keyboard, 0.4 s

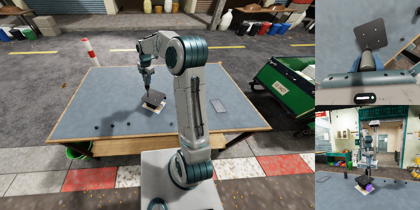R -75 473 596, -1 100 -1, 74 0 -67, 36. Base. Camera 757, 0 78 62, 100 0 0

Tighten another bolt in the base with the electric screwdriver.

> d2 w1 x10
